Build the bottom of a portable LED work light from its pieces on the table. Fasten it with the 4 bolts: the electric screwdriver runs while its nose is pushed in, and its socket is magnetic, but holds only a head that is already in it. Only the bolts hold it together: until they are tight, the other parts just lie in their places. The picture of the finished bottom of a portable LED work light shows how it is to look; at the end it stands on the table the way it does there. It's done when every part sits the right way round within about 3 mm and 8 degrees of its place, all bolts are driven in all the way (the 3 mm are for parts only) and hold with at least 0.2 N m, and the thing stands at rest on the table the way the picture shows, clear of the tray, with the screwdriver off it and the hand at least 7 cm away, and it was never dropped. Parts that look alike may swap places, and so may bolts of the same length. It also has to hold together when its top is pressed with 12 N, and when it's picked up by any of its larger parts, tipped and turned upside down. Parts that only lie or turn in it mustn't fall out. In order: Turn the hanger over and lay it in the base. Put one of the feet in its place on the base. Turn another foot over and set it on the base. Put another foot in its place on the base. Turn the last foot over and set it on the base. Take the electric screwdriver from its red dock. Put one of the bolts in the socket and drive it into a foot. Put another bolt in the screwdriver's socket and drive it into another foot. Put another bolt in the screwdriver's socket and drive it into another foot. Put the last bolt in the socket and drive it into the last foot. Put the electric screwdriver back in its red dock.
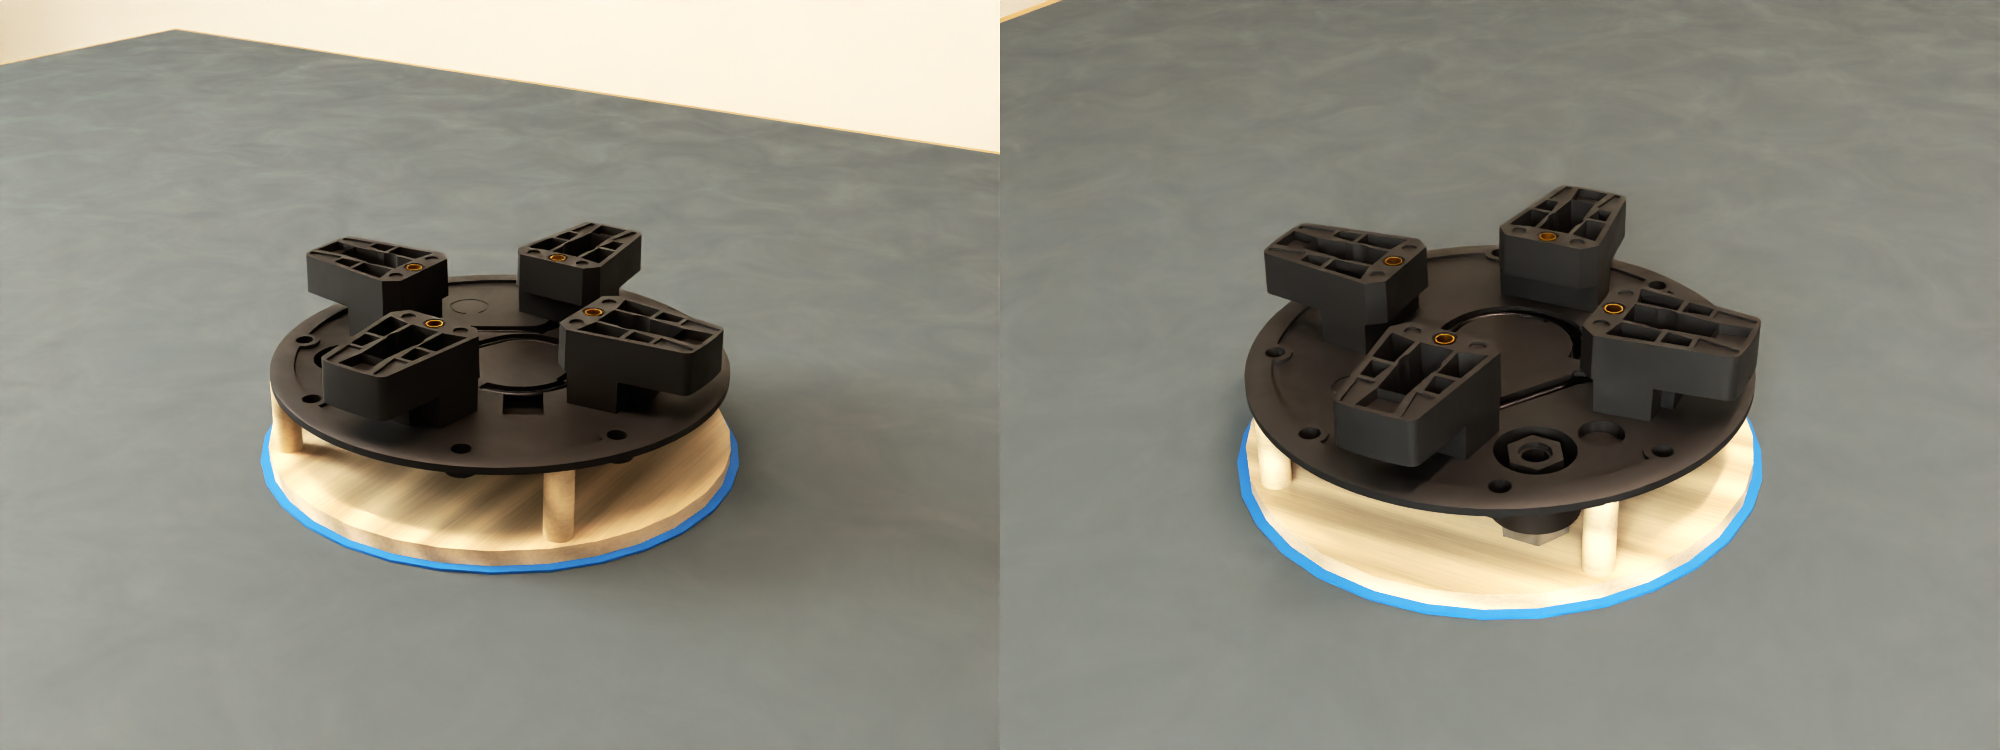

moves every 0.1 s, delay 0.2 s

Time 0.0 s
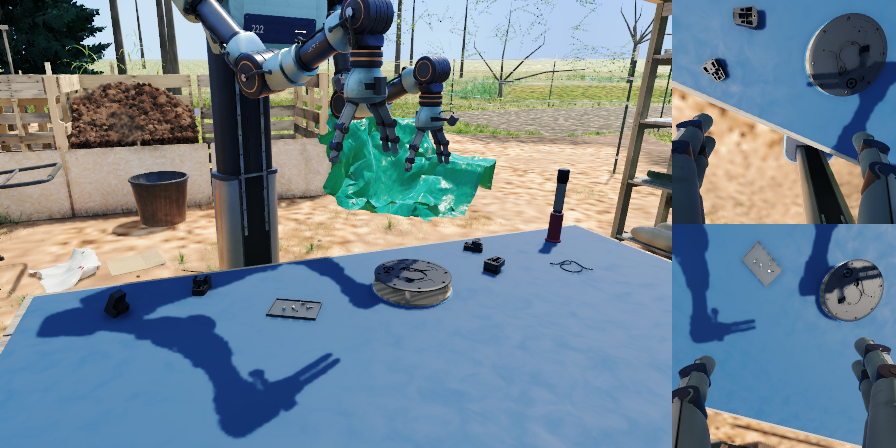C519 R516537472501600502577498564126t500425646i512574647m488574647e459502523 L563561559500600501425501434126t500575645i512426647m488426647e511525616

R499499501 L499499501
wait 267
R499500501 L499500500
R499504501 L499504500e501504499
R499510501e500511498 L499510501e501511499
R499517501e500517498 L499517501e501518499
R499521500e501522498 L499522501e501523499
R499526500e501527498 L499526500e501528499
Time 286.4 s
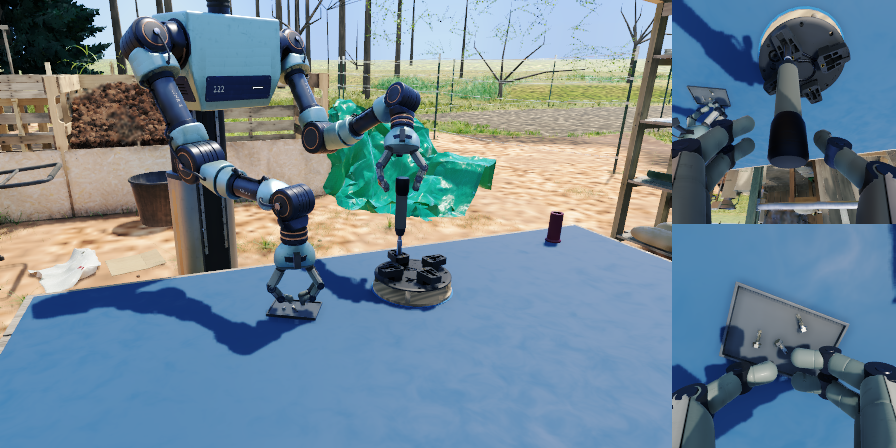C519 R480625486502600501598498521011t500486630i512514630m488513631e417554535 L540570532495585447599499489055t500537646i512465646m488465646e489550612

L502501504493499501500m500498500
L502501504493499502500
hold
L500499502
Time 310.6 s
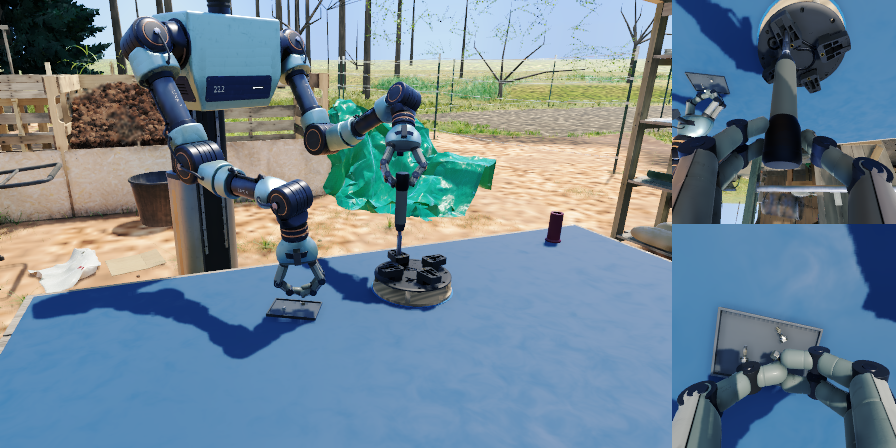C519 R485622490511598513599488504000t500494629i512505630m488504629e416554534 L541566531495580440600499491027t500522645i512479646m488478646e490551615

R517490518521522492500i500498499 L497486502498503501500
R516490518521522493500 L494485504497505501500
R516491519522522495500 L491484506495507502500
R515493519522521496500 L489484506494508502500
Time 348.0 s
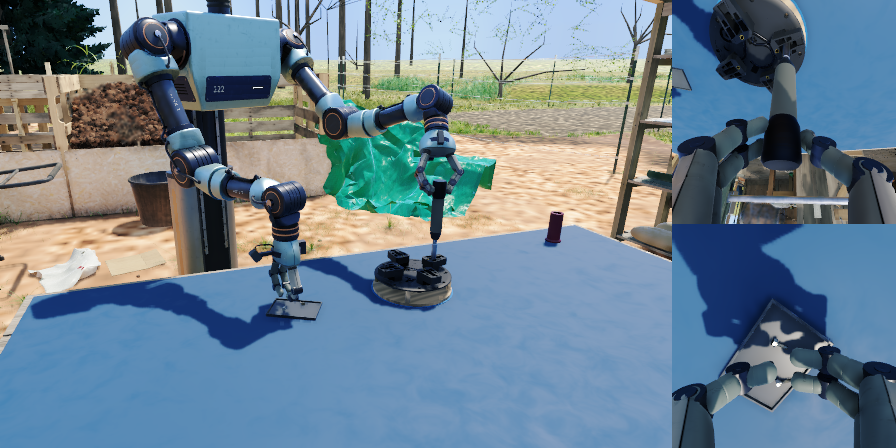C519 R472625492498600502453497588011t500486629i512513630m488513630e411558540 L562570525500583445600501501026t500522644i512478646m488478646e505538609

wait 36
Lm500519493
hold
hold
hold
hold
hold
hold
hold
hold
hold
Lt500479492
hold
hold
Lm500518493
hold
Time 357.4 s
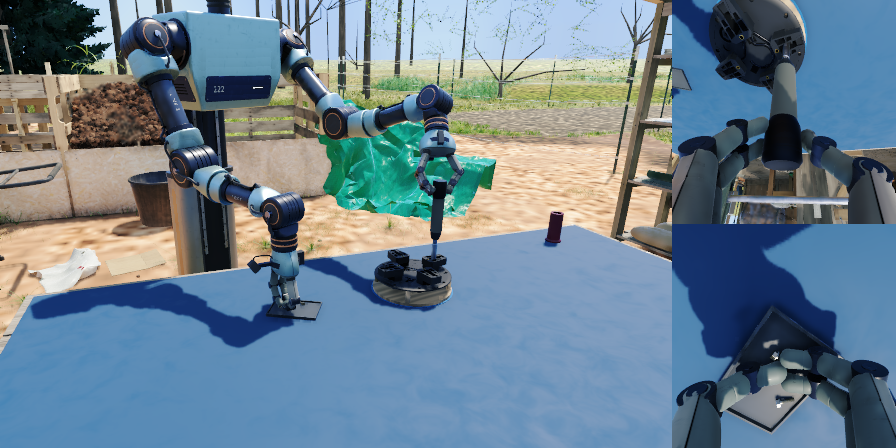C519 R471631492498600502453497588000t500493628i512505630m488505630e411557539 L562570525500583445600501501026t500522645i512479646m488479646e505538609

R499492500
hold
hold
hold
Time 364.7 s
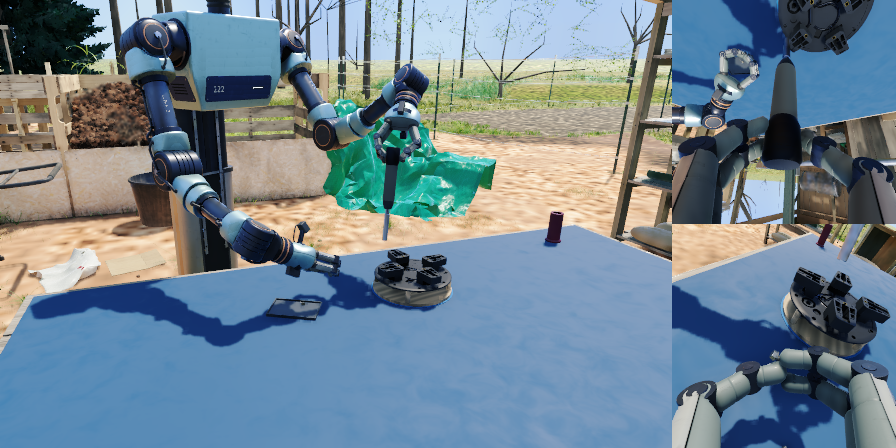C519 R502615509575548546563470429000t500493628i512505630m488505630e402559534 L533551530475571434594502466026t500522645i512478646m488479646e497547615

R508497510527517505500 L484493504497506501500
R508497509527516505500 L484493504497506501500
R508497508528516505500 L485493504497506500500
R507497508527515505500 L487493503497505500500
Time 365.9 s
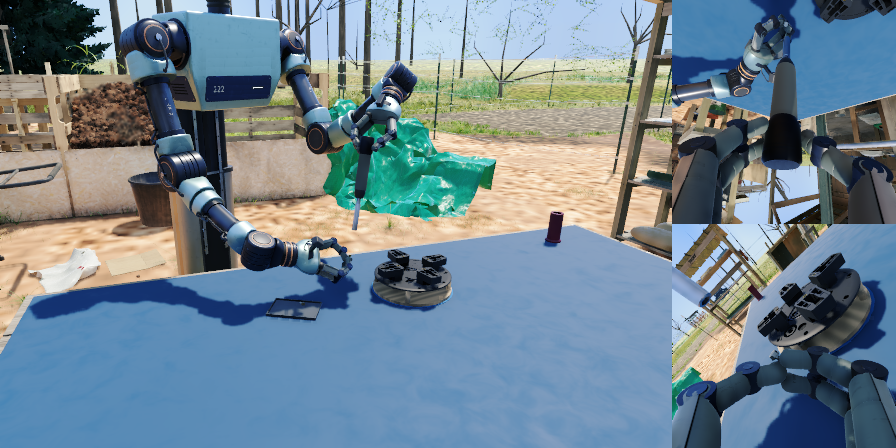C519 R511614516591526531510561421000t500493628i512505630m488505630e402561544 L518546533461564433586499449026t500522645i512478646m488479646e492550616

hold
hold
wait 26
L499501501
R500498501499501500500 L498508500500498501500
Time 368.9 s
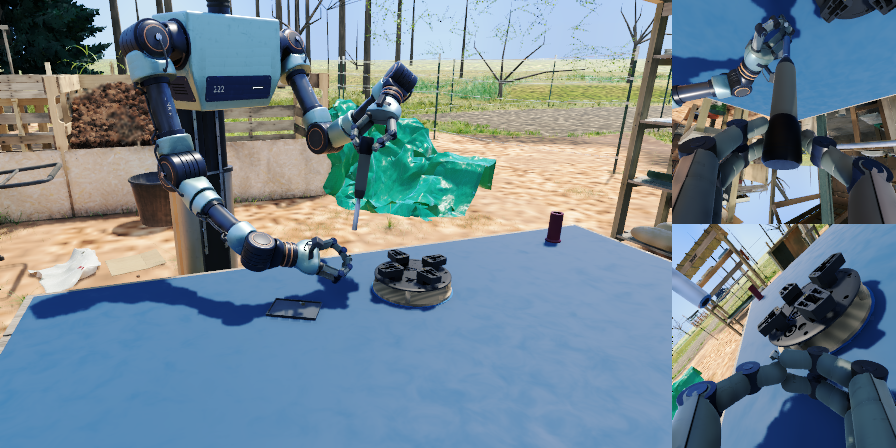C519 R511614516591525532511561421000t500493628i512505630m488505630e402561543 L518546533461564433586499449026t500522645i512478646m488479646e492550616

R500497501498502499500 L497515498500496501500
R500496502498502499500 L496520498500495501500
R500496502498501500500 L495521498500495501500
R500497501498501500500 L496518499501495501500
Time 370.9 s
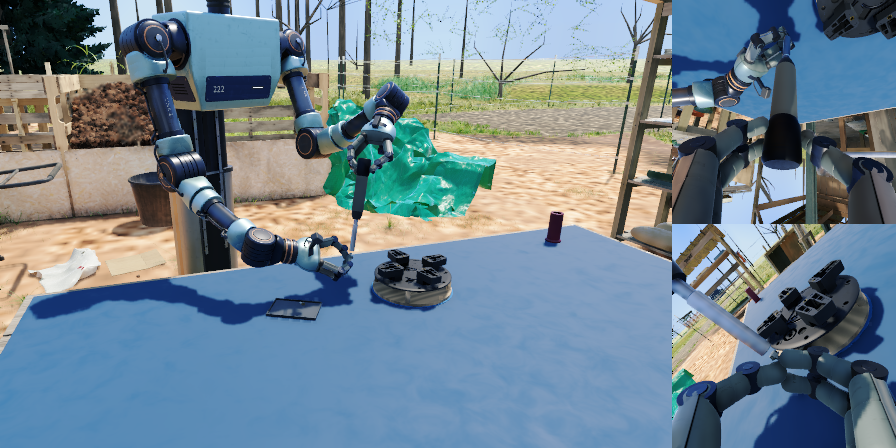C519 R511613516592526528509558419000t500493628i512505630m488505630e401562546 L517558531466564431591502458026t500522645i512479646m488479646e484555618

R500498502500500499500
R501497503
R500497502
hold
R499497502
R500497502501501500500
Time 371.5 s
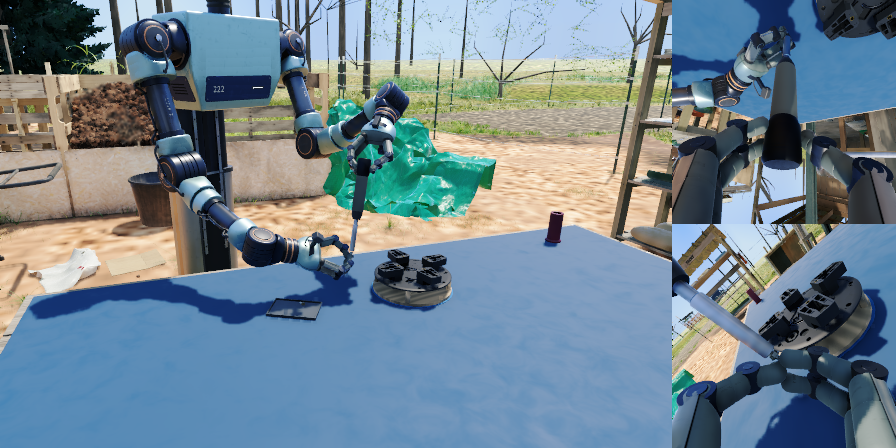C519 R512613516593525528509558419000t500493628i512505630m488505630e401562546 L517558531466564431591502458026t500522645i512479646m488479646e484555618

R500497502
R499497502499503499500
R499497502498507498500
R499498502499509497500
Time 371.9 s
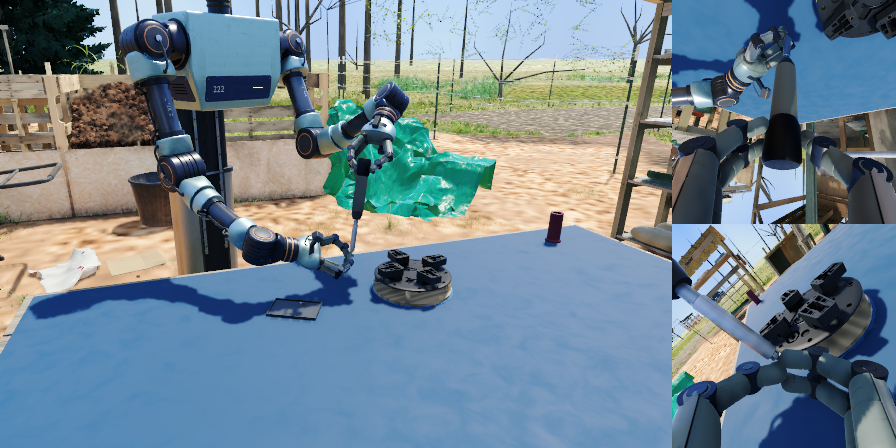C519 R512612517593525528508559419000t500494628i512505630m488505630e400562547 L517558531466564431591502458026t500522645i512478646m488479646e484555618

R499499501499510497500
R499500501498511497500
R500500501498511497500
R500499501499507498500m500499500
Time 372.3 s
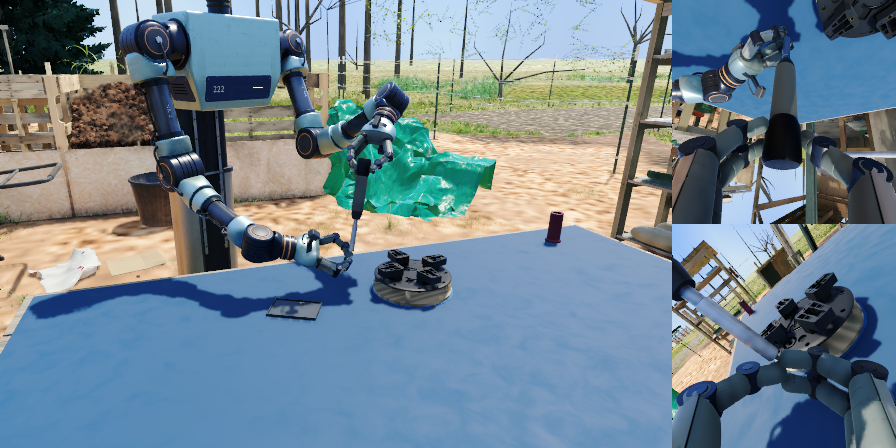C519 R512611517596522516501557418000t500493628i512505630m488505630e397564553 L517558531466564431591502458026t500522645i512478646m488479646e484555618

R499499501 L499498501
R499499501500501500500
hold
hold
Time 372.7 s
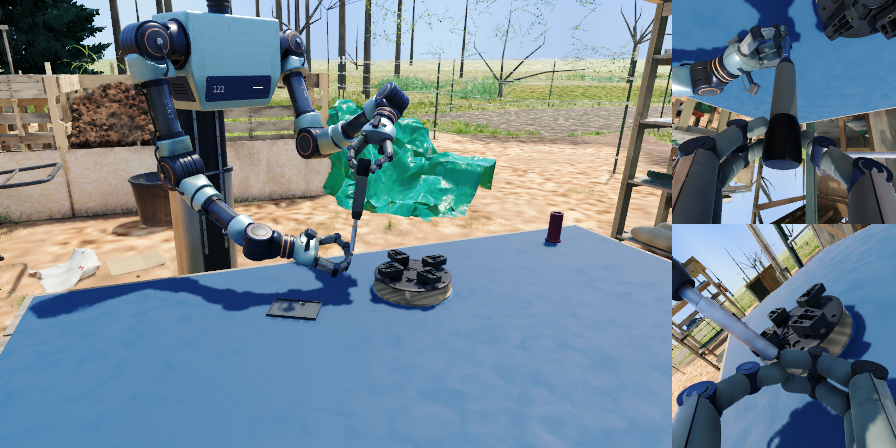C519 R512612516598520505493556417000t500493628i512505630m488504630e396564558 L517558531466564431591502458026t500522645i512478646m488479646e484555618

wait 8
Rt500501500
Ri500499500
Rt500499500i500501500m500501500
Rt500497500i500503500m500503500
Rt500496500i500504500m500504500
Rt500494500i500506500m500507500
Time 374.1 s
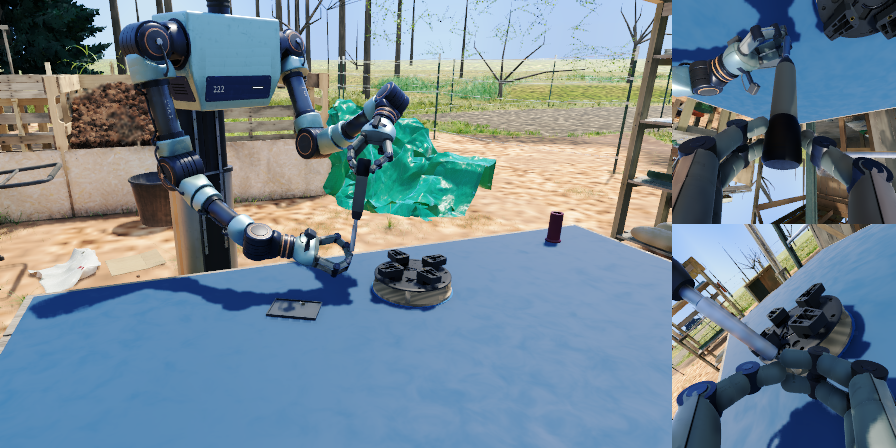C519 R512612516598520505493556417000t500493629i512505630m488505630e396564558 L517558531466564431591502458026t500522645i512478646m488479646e484555618

Rt500493500i500508500m500509500
Rt500494501m500508501
Ri500505501
hold
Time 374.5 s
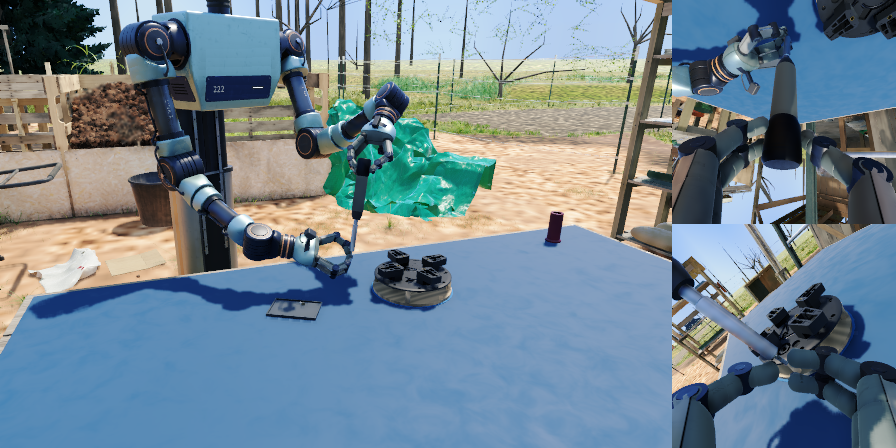C519 R512612516598520505493556417009t500486629i512512630m488512630e396564558 L517558531466564431591502458026t500522645i512479646m488479646e484555618

Rt500499500
hold
R498498500
R492497500
R487496499
R485496500
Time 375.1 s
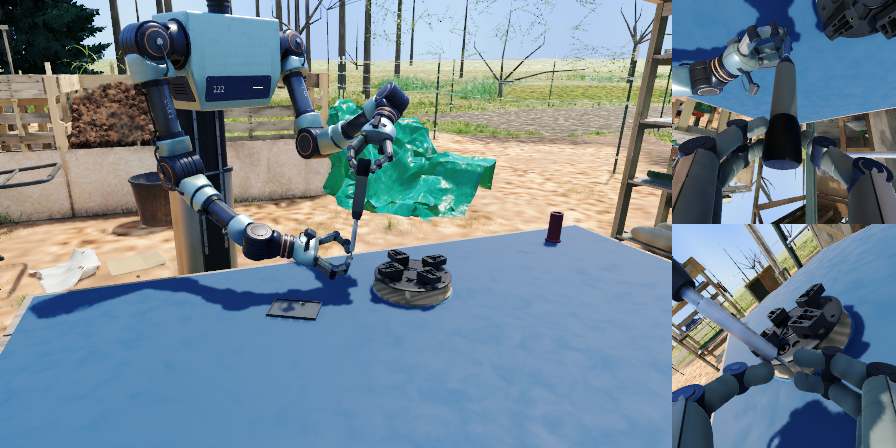C519 R511611516598520505493556417015t500483629i512515631m488516631e396564558 L517558531466564431591502458026t500522645i512478646m488479646e484555618

R487497500
hold
hold
hold
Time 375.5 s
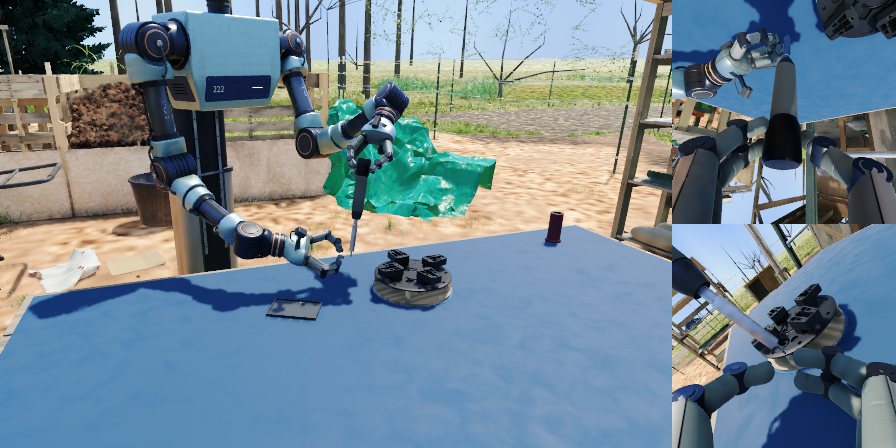C519 R506611516598520505493556417015t500483629i512515631m488516631e391565559 L516558531466564431591502458026t500522645i512479646m488479646e484555618

hold
R499498501
hold
hold
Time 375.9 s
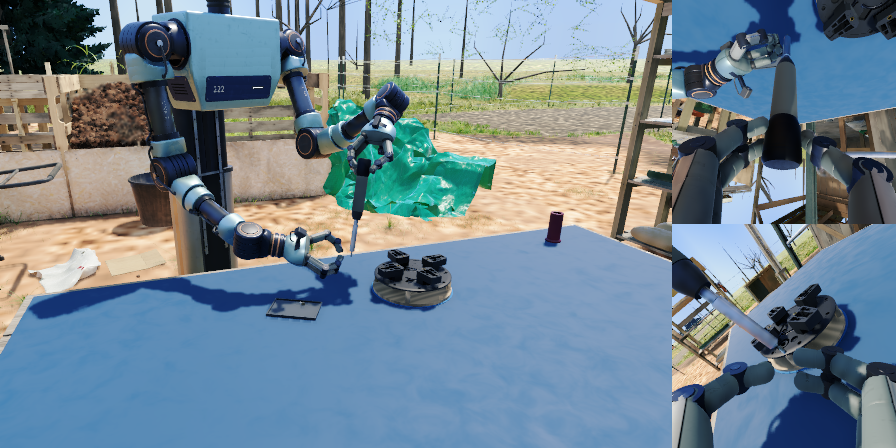C519 R506611516598520505493556417015t500483629i512515631m488516631e391565559 L517558531466564431591502458026t500522645i512478646m488479646e484555618

hold
hold
hold
hold
hold
Lm500519493
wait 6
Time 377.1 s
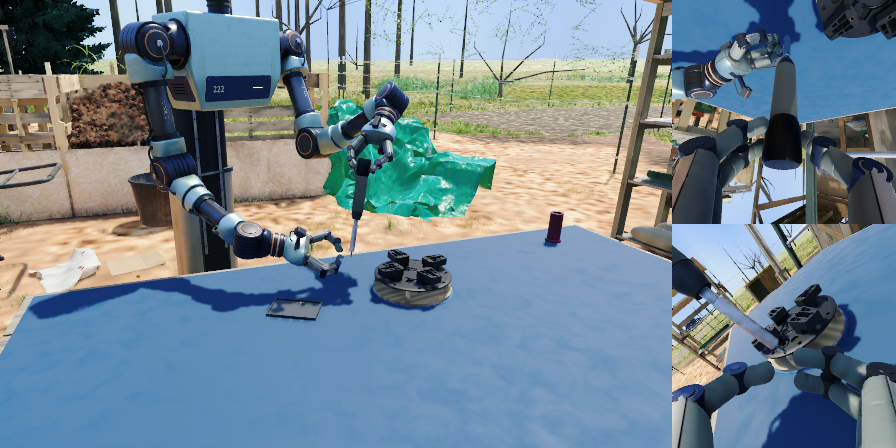C519 R506610516598520505493556417015t500483629i512515631m488516631e391565559 L517558531466564431591502458026t500522645i512479646m488479646e484555618

hold
hold
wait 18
R499498502499498500500 L502497498501501499500
R498495504497495500500 L507496492503502498500
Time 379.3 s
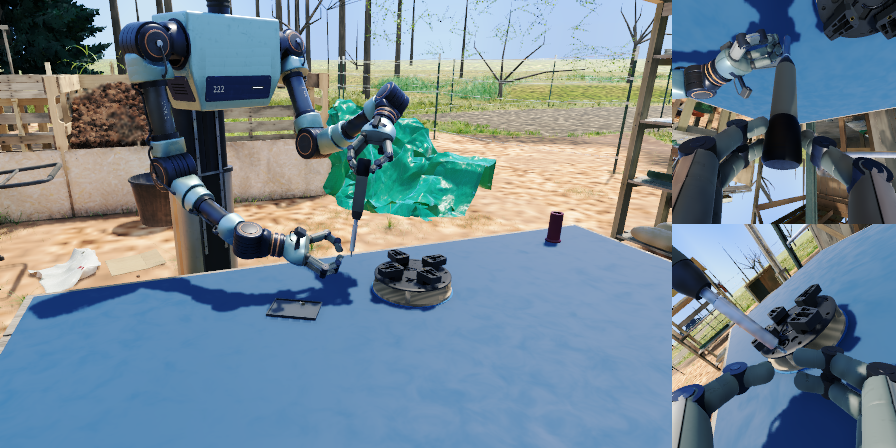C519 R506610516598520505493556417015t500483629i512515631m488516631e391565559 L517558531466564431591502458026t500522645i512479646m488479646e484555618

R502493508494490501500 L513494485505504496500
R511493514490484502500 L518493478508506494500
R515493517488480504500 L522492472510507492500
R513494516489480505500 L524492470511507492500
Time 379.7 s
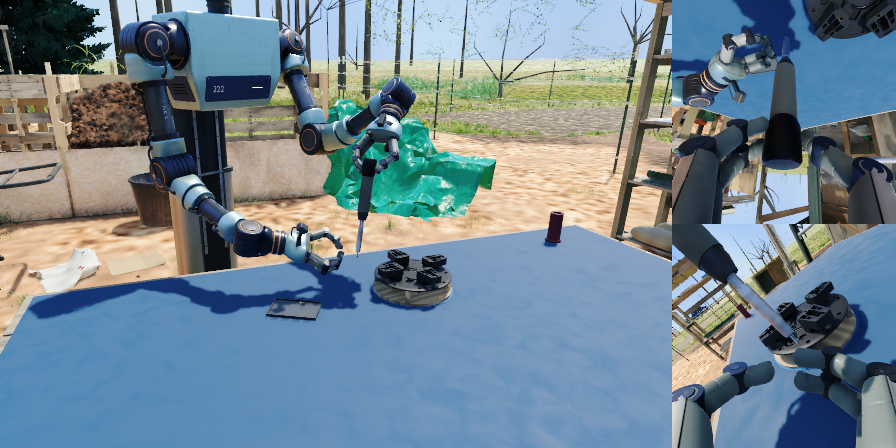C519 R507609519597522514501550413015t500483629i512516631m488516631e391565558 L521558526466569436589501454026t500522645i512479646m488479646e488551613

R508495513490483505500 L523491472511507492500
R504496509492487504500 L519493475510506493500
R501498506495492503500 L512498483507504494500
L505505491
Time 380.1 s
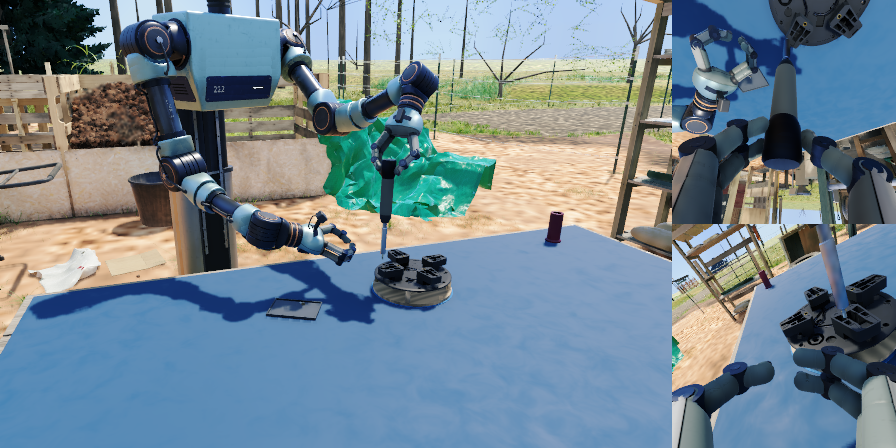C519 R512607525588532535522537410015t500483629i512516631m488516631e399563553 L532556514468582453583500444026t500522645i512479646m488479646e498534598

L501507499i500517494
R499498501 L500503502
hold
L499498501
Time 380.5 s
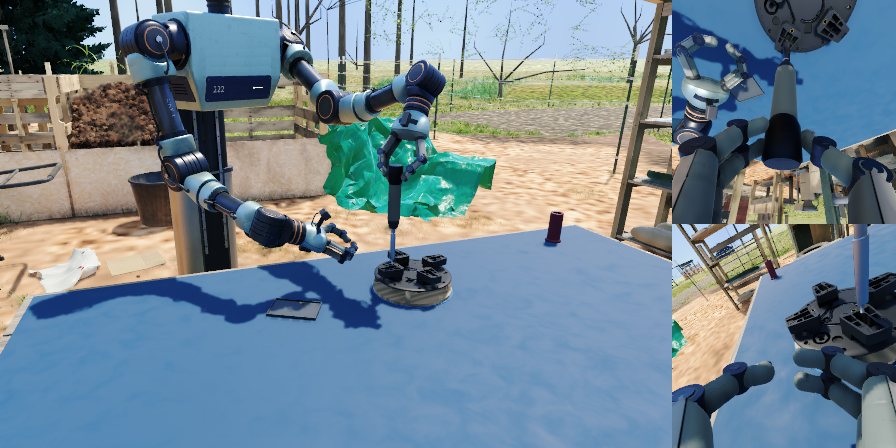C519 R513607526586534538526535410015t500483629i512516631m488516631e401563552 L534558511470585458581500442026t500522645i512479646m488479646e501526593

hold
hold
hold
hold
R499499501
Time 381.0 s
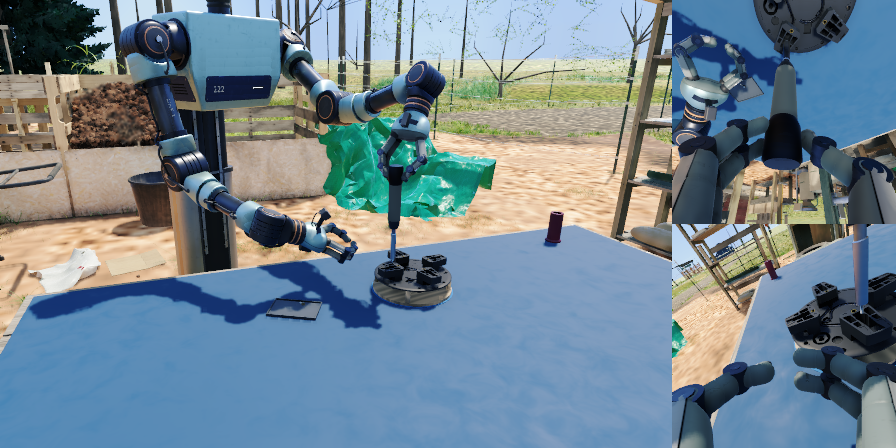C519 R513607526586534538526535410015t500483629i512516631m488516631e401563552 L534558511470585457581500442026t500522645i512479646m488479646e501526593

hold
hold
hold
hold
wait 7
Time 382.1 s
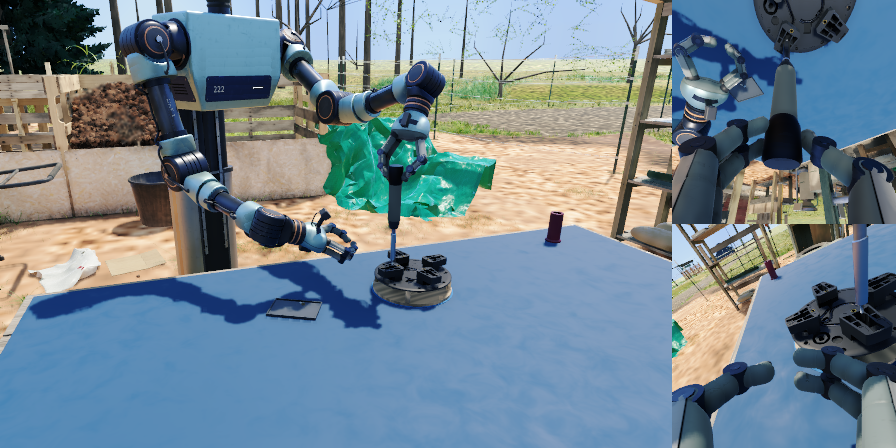C519 R513607526586534538526535410015t500483629i512516631m488516631e401563552 L534558511470585457581499442026t500522645i512479646m488479646e501526593

L499498502
L499499502
L498501502
L498502501
L498503501
L499504501
L499504501
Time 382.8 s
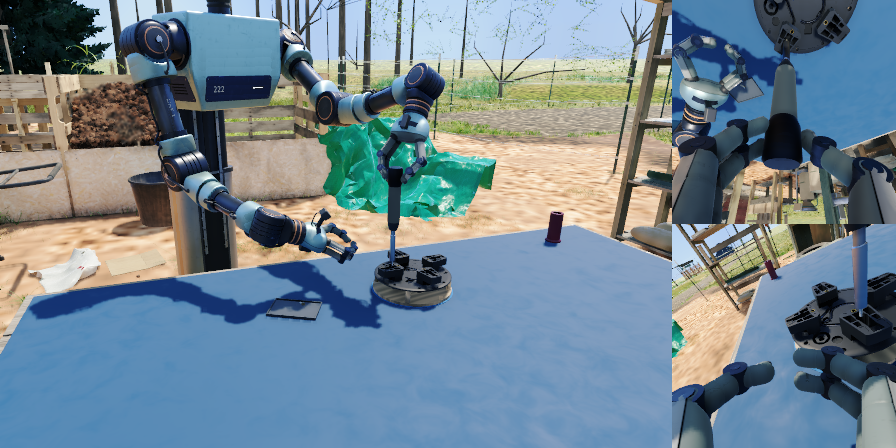C519 R513607526586534538526535410015t500483629i512516631m488516631e401563552 L534560511470585457581500442026t500522645i512479646m488479646e501526593

L500503502
L500503502
L499503502
L499503501
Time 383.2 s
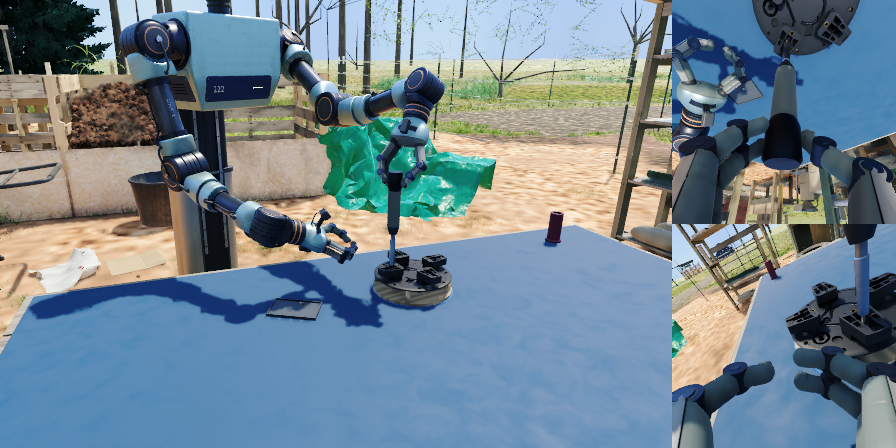C519 R513607526586534538526535410015t500483629i512516631m488516631e401563552 L534562511470585457581500442026t500522645i512479646m488479646e501527594

L499504500
L499504501
L499503501
L499503502
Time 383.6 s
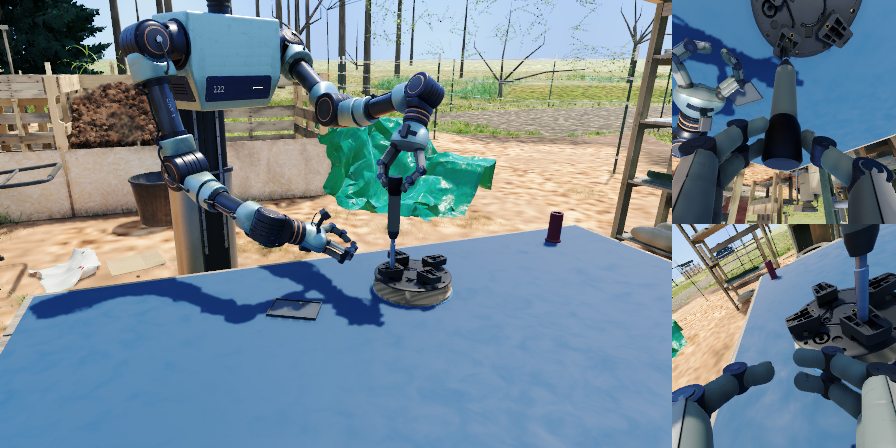C519 R513607526586534538526535410015t500483629i512516631m488516631e401563552 L534564511470585457581500442026t500522645i512479646m488479646e500528594

L499503502
L499503502
L499503501
L499498502
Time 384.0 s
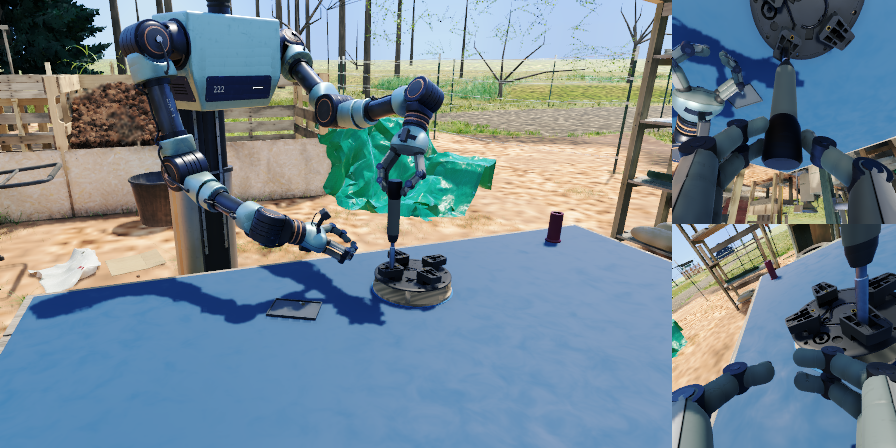C519 R513607526586534538526535410015t500483629i512516631m488516631e401563552 L534567511470585457581499442026t500522645i512479646m488479646e500528594

hold
hold
hold
hold
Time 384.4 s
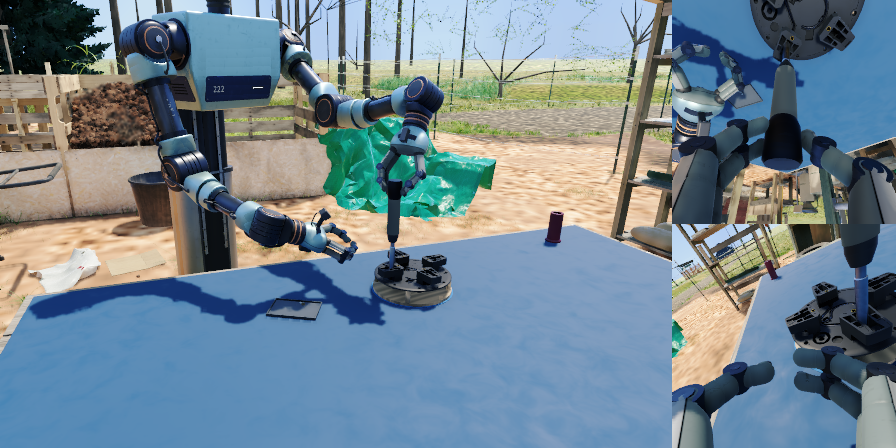C519 R513607526586534538526535410015t500483629i512516631m488516631e401563552 L534567511470585457581499442026t500522645i512479646m488479646e500528594

hold
hold
hold
hold
L499498501
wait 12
L499500501
L499502501
L499503501
L499505502
L499506502501500500500
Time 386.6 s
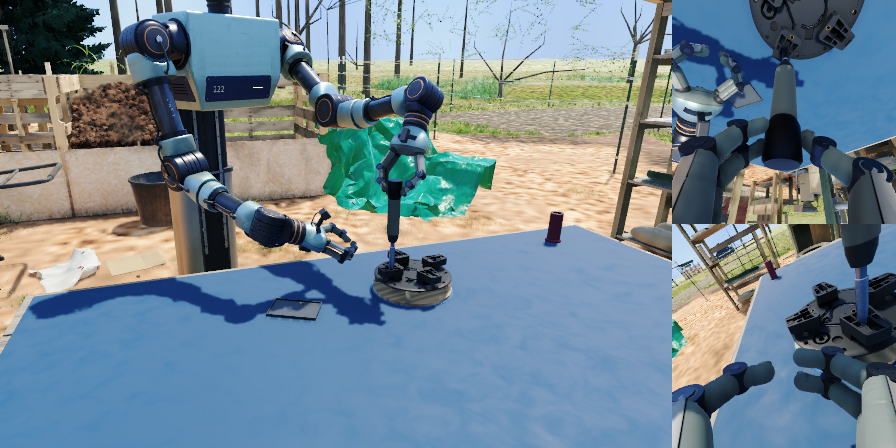C519 R512607526586534538526535410015t500483629i512516631m488516631e401563552 L534567511470585457581499442026t500522645i512479646m488479646e500528594

L499506502
L499505501
hold
hold
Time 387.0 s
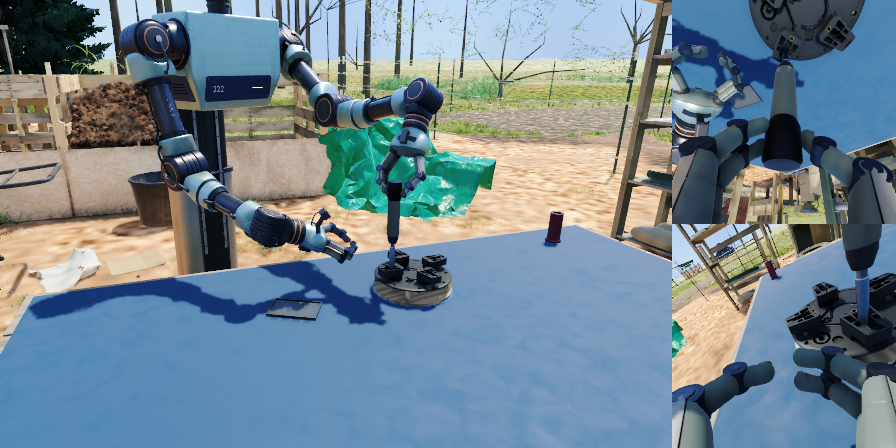C519 R512607526586534538526535410015t500483629i512516631m488516631e401563552 L534568511470585457581499442026t500522645i512479646m488479646e500528594

hold
hold
L498499502
L499498502
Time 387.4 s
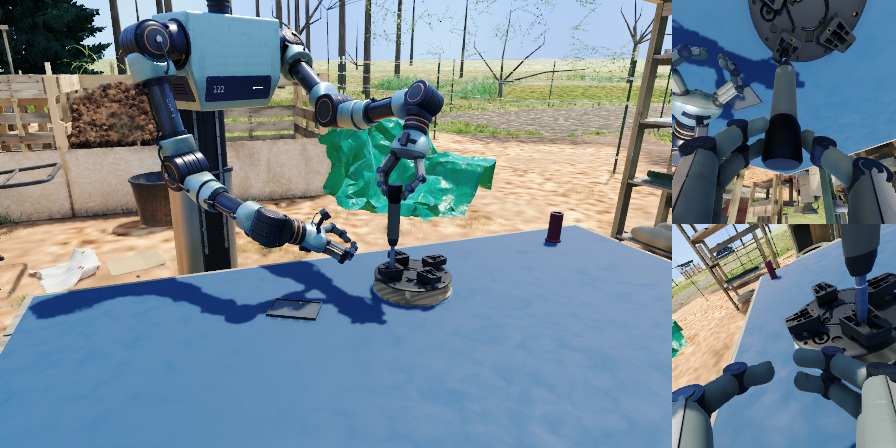C519 R513607526586534538526535410015t500483629i512516631m488516631e401563552 L534569511470586458581500442026t500522645i512479646m488479646e500528594

L499496501
L500496501
hold
hold
